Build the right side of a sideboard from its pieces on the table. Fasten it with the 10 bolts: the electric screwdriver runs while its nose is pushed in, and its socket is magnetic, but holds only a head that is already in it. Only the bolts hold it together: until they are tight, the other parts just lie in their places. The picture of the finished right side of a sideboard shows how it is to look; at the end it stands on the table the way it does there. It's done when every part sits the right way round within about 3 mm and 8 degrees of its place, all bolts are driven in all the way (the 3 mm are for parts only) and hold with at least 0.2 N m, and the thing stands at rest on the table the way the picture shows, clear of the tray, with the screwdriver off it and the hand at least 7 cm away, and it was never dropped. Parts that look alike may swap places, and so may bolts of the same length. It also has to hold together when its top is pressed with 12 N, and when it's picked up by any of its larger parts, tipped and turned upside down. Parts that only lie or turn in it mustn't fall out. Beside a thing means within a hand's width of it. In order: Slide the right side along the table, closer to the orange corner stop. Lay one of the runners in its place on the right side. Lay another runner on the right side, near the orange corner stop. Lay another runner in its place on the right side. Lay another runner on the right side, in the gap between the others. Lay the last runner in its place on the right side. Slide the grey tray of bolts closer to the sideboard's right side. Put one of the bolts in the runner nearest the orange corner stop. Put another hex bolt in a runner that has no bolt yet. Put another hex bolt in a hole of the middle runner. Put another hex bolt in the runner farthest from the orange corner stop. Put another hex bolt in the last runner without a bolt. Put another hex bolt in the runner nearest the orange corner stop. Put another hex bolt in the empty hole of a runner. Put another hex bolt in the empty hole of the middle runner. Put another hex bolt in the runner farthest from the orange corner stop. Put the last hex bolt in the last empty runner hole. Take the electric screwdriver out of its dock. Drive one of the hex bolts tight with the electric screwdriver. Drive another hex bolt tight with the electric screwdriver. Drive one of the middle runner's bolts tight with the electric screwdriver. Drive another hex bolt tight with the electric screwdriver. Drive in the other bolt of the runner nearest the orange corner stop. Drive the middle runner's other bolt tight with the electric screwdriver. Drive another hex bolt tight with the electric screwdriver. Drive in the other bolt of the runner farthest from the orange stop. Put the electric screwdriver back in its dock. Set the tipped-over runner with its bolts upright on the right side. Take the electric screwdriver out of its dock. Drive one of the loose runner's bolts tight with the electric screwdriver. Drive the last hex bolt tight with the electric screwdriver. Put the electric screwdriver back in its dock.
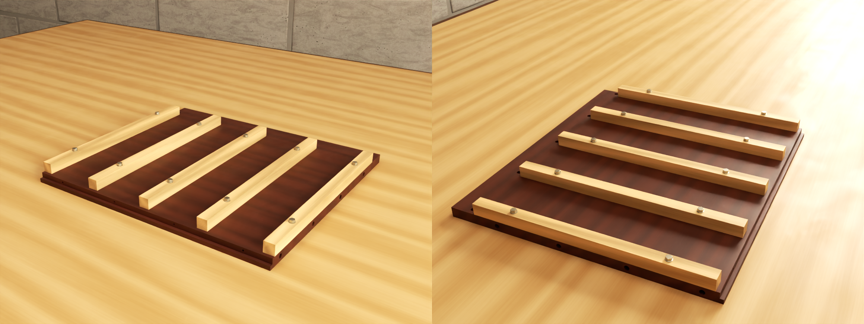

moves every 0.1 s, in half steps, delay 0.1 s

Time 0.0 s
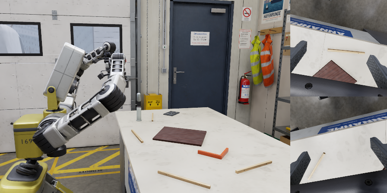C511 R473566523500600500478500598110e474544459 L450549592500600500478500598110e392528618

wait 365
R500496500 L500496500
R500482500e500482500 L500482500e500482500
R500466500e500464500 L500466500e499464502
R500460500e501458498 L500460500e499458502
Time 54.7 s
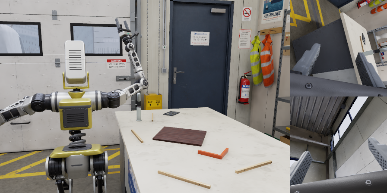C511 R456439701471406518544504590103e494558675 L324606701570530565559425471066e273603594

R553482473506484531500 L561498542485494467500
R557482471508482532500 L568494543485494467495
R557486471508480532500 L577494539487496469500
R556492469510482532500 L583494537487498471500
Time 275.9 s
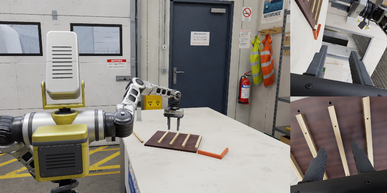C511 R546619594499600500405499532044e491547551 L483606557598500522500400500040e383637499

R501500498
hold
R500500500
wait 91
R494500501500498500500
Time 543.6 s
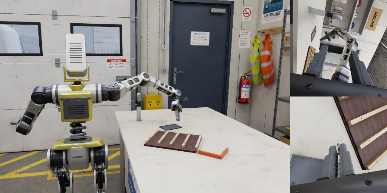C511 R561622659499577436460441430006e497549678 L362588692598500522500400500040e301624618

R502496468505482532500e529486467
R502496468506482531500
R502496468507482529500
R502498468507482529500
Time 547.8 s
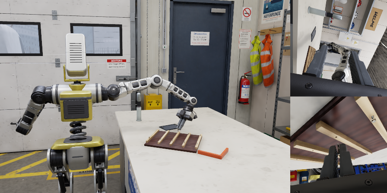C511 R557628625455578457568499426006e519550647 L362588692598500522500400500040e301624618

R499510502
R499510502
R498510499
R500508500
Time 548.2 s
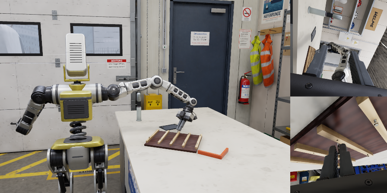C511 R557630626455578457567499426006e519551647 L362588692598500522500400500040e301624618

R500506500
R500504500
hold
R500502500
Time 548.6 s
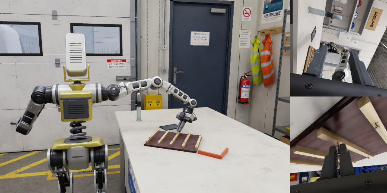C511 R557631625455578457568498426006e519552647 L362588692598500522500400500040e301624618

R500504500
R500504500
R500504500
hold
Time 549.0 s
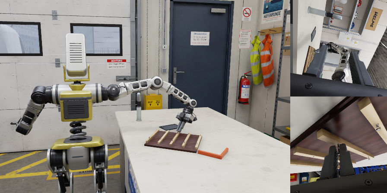C511 R557632625455578457568499426006e520553647 L362588692598500522500400500040e301624618

R500502500
R500502500
R500502500
R500502500
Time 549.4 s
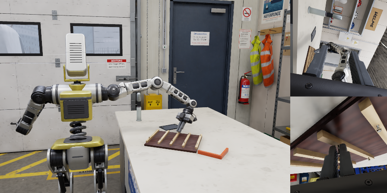C511 R557632625455578457568499426006e520553646 L362588692598500522500400500040e301624618

hold
hold
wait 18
R500500500500500500515
R500500500500500500507
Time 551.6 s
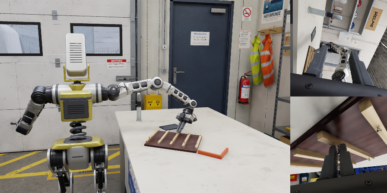C511 R557633625455578457568499426006e520553646 L362588692598500522500400500040e301624618

hold
hold
hold
hold
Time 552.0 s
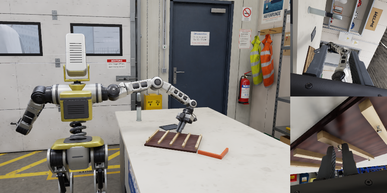C511 R557633625455578457568499426013e520553646 L362588692598500522500400500040e301624618

hold
R500494500
R500488500
R500476500
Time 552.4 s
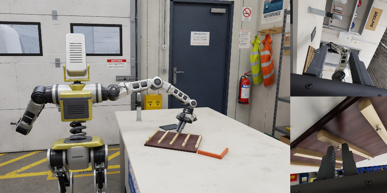C511 R557632625455578457568498426013e520553647 L362588692598500522500400500040e301624618

R499466502500500500503
R499458507497504495500
R500458513493508489500
R502464520490510487500
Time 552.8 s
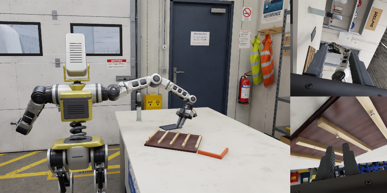C511 R557624627456579457566495425016e518548649 L362588692598500522500400500040e301624618

R500472526487514481504
R499480530485518477500
R499484533485520475500
R501486534485520475500
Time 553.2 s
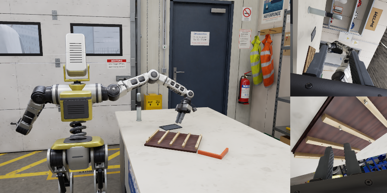C511 R557618633463580453555478419020e514542654 L362588692598500522500400500040e301624618

R501486534486520473500
R499488533486520473500
R499490533489518473500
R499492533489518473500
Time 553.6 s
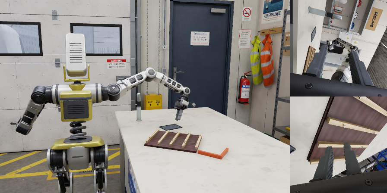C511 R557615640473582449535459416020e508539661 L362588692598500522500400500040e301624618

R502492532489520473504
R501492534490520474500
R501492534491520472500
R501494534493520471500
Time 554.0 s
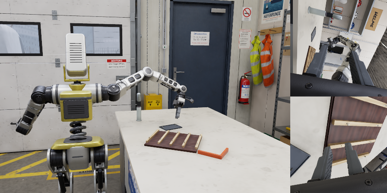C511 R557613647482582446512447416024e503538668 L362588692598500522500400500040e301624618

R502496532493520471500
R499498533493520471500
R499500533493520471500
R499500533494520472500
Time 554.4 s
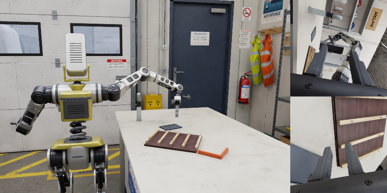C511 R557613655492582443486442420024e497540675 L362588692598500522500400500040e301624618

R501502534496518471504
R501504534496518471500
R501504534498520470500
R502506532498520470500
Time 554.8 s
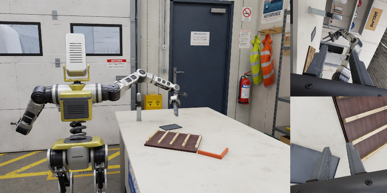C511 R557613662502580440462445426028e491543681 L362588692598500522500400500040e301624618

R502508532498518470500
R501512534498518470500
R499512536501518470500
R501512534502518468500
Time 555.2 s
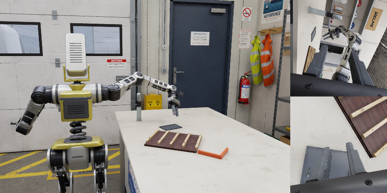C511 R558615670511578438440456434028e486549686 L362588692598500522500400500040e301624618

R501512534502518468504
R501516534504518470500
R501516534504518470500
R501516534504518470500
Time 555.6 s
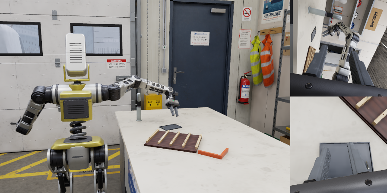C511 R558619677521575438422474443032e481555690 L362588692598500522500400500040e301624618

R502516532504516470500e489526507
R500522528504514473500
R500528523505512478500
R500532516504508485500
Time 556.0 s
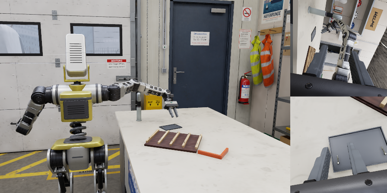C511 R558623684530571437412494452032e478562692 L362588692598500522500400500040e301625618

R500532510502504491500
R501526506501502496500
R500518503
R500510500
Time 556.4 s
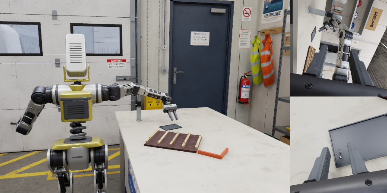C511 R558629686532570437411500455032e478568692 L362588692598500522500400500040e300625618

hold
hold
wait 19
R500502500500500500488
R500510500
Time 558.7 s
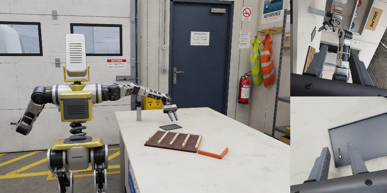C511 R558630686532571437411500455032e478569692 L362588692598500522500400500040e301625618

R498516499
R498522499
R499522502
R502520501
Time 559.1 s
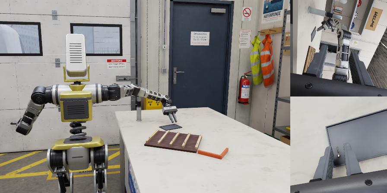C511 R558634686532570437411500455020e479571691 L362588692598500522500400500040e301625618

R500516500
R500510500
R500504500
R500502500
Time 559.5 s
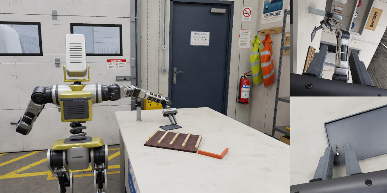C511 R558637686532570437411500455020e479574691 L362588692598500522500400500040e301625618

R500500500500500500496
R500500500
R500500500500500500496
hold
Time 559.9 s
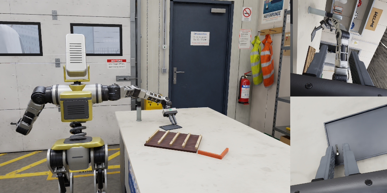C511 R558637686532571437411500455013e479574691 L362588692598500522500400500040e301625618

R500500500500500500497
hold
hold
R500502500
R500504500
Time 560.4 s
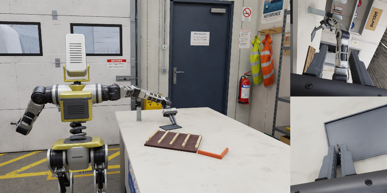C511 R558637686532571437411500455009e479574691 L362588692598500522500400500040e301625618

R500506500
R500506500
R500504500
hold
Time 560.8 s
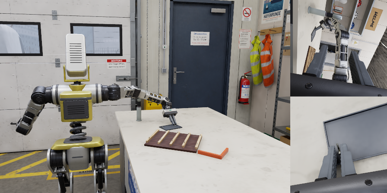C511 R558638686532570437411500455009e480575691 L362588692598500522500400500040e301625618

R500502500500500500491
hold
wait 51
R500500500
R500494500
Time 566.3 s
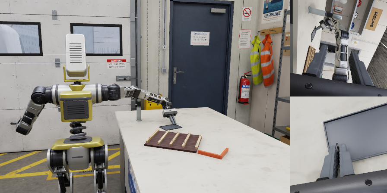C511 R558638686532570437411500455006e480575691 L362588692598500522500400500040e301625618

R500484500
R500472497500498503500
R499466492498498506500
R498464483497498510500
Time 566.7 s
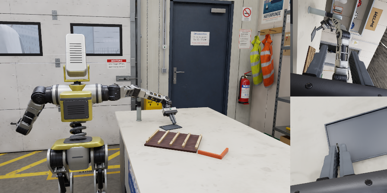C511 R558635686532571437411500454006e479572691 L362588692598500522500400500040e301625618

R499468473496496517500
R496476463494492523500
R494482457493492531500
R494484454495492532500e522462489
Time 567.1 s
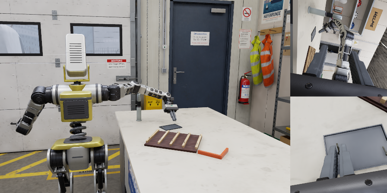C511 R557628680525573436414487451006e479565691 L362588692598500522500400500040e301625618

R492486452496490533500 Le500496497
R488490454498488534500
R487490456499490533500
R486488460502490532500e521462484
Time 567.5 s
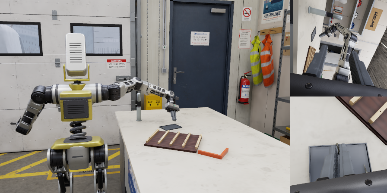C511 R555625670511575435424464445006e484558689 L362588692598500522500400500040e301624618

R483492461502490532500
R481494464505488532500
R479494462506488533500
R478492464508488532500
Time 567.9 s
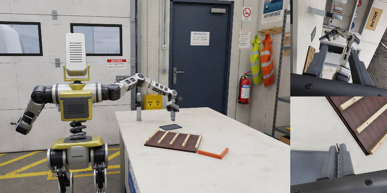C511 R551623661497578438440449438006e488551685 L362588692598500522500400500040e301624618

R478494464509490530500
R477496465510490532500
R477496468513488531500
R476496470514488530500
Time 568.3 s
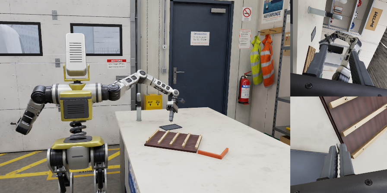C511 R546622653483580443460441430006e492544681 L362588692598500522500400500040e301624618

R473498473516488528500
R473498473516488528500e518470468
R472498475517488527500
R470498476518488525500
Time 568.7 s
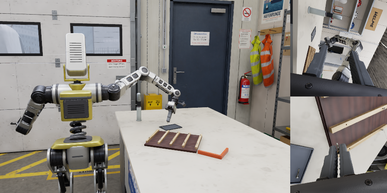C511 R540621647470581450480444420006e496538674 L362588692598500522500400500040e301624618

R471500479520488526500
R471500479521488525500
R471500482522488523500
R470498483522488523500
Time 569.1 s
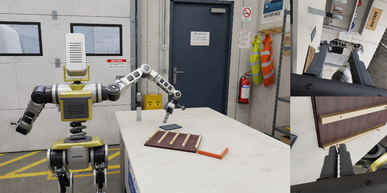C511 R534621642458581459499455411006e500532668 L362588692598500522500400500040e301624618

R469498485524488522500
R470500486526488521500
R472504487525490520500
R475510490520492516500
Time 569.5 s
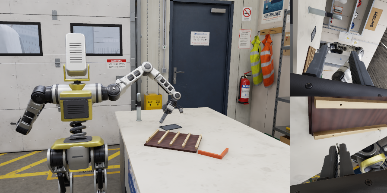C511 R527621639448580470514474405006e502529661 L362588692598500522500400500040e301624618

R479516494517492511500
R487522497512494507500
R494524498
R498520499502500501500
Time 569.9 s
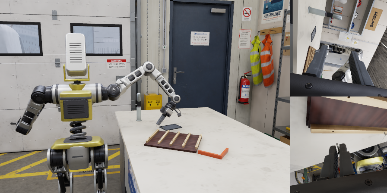C511 R522624637441578478521488403006e506529657 L362588692598500522500400500040e301624618

R500514500
hold
hold
hold
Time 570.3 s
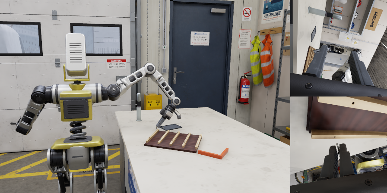C511 R522627637441578478521489403006e507531657 L362588692598500522500400500040e301624618

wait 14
R500502500
R500504500
R500508500
R499510502
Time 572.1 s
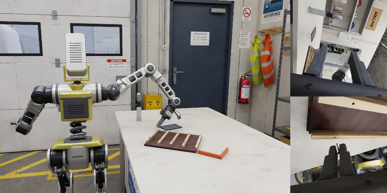C511 R522628637441578478521489403006e507531657 L362588692598500522500400500040e301624618

R499510502
R500510500
R500510500
hold
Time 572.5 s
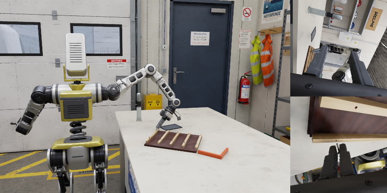C511 R522630637441578478521489403006e508532656 L362588692598500522500400500040e301624618

R500504500
R500504500
R500504500
hold
